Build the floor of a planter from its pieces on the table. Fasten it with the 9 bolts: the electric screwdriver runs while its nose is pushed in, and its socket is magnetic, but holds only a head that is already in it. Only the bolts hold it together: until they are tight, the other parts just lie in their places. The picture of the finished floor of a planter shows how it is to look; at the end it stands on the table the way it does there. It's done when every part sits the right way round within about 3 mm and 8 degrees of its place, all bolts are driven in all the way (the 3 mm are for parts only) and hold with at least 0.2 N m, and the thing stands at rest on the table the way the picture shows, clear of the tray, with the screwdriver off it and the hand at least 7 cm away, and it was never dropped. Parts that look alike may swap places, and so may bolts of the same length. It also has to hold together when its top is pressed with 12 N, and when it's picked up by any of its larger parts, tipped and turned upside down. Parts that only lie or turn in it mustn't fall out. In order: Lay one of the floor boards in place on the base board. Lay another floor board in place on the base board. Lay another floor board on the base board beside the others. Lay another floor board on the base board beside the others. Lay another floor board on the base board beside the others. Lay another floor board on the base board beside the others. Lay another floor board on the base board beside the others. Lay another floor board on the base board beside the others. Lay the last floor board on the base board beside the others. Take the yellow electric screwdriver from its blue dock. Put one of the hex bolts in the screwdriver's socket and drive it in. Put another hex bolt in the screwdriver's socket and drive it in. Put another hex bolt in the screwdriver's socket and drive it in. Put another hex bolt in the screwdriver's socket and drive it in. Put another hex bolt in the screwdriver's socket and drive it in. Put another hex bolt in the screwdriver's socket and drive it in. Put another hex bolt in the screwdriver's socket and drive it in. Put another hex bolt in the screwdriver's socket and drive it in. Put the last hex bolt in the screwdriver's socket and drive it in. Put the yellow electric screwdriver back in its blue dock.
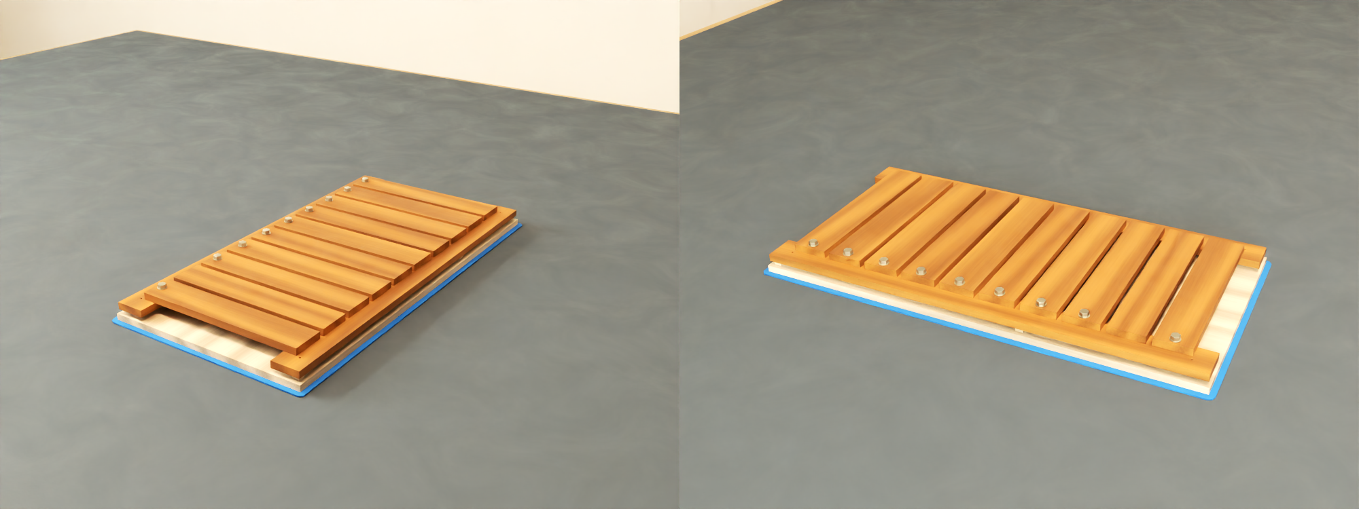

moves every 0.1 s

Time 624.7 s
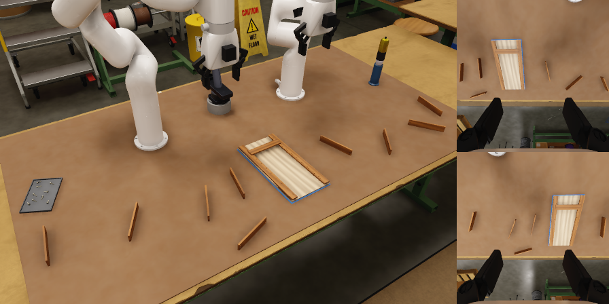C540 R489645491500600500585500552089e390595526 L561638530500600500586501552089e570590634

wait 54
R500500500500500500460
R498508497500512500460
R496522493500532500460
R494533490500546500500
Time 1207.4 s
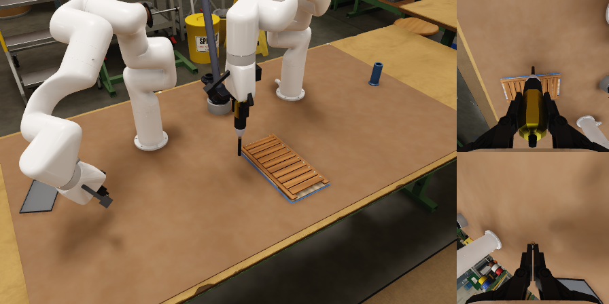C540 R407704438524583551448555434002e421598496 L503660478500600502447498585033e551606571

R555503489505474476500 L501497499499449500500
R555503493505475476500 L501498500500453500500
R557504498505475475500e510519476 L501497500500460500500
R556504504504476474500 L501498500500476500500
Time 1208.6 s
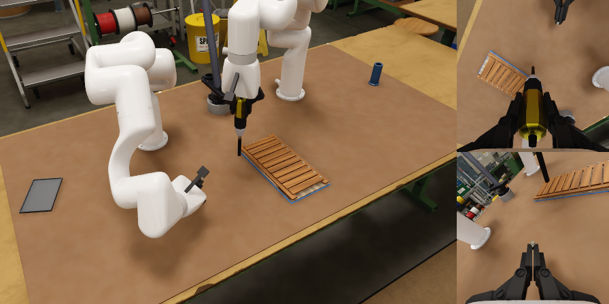C540 R471708451529539587576545454002e431617475 L503659478499600501406499534033e550605573

R553502522503490470500
R550501524502492471500
R546499526502494473500
R536499529502497480500
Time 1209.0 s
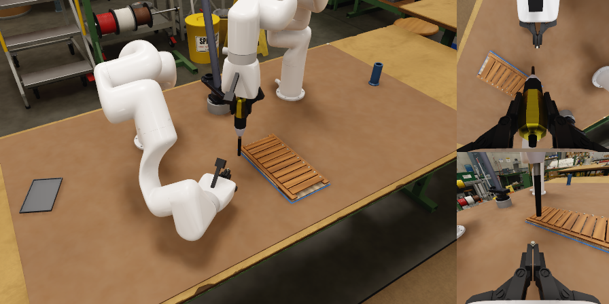C540 R495708463531521593594507467002e435624471 L503659478499600501406499534033e550605573

R526501530501499488500
R517502529500500495500
R512502528
R506502518
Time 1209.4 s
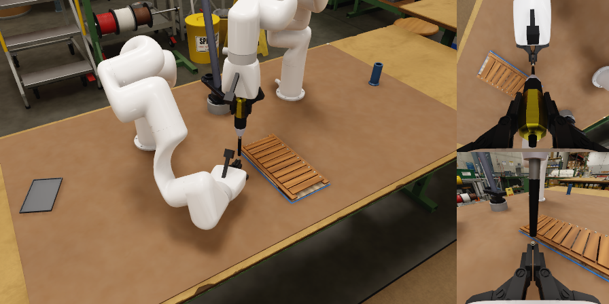C540 R501709475532518593595500468002e437621473 L503659478499600501406499534033e550605573

R502501507
hold
hold
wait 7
R500499500
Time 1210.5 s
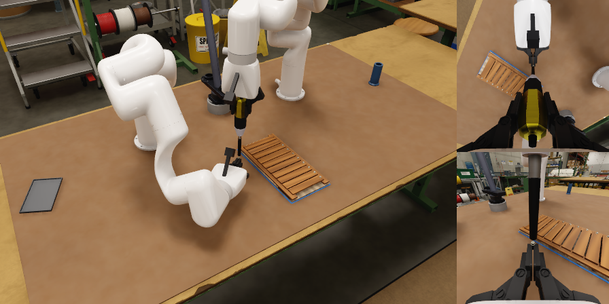C540 R501709476532518593595500468002e437620474 L503659478499600501406499534033e550605573

hold
hold
R500499500
R501496500
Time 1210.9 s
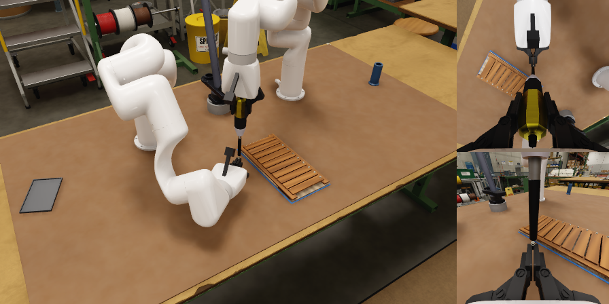C540 R501708476532518593595500468002e437620474 L503659478499600501406499534033e550605573

R501494499
R501494499
hold
hold
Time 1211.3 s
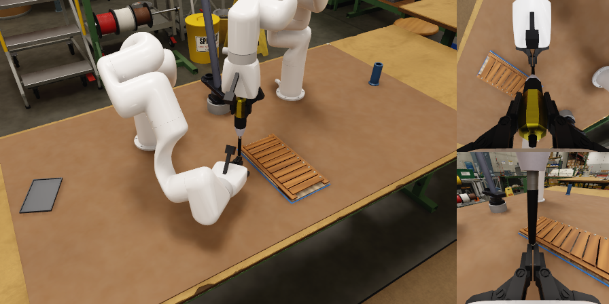C540 R502707476532518593595500468002e437619475 L503659478499600501406499534033e550605573

hold
hold
R500499500
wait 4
R500499501
R500498501 L500500500500508500500
